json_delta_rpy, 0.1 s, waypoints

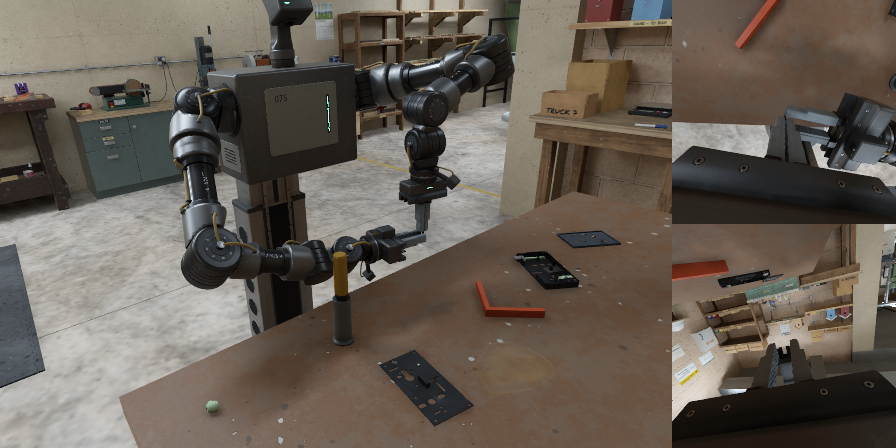R 424 130 146, 17 98 -1, -98 17 0, 18. L 426 140 173, 0 -1 -100, -17 -99 1, 1. Base. Camera 1142 -629 624, -75 53 -39, 59 80 -5

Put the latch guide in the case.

{"right": {"position": {"x": -0.1, "y": 0.1, "z": 0.1}, "rotation": {"roll": -0.4, "pitch": -0.3, "yaw": 0.1}, "grip": 0.27}, "left": {"position": {"x": -0.7, "y": -0.5, "z": 0.6}, "rotation": {"roll": 0.0, "pitch": 0.2, "yaw": 0.0}, "grip": 0.04}, "base": {"forward": 0.0, "left": 0.0, "turn_left": -0.1}}
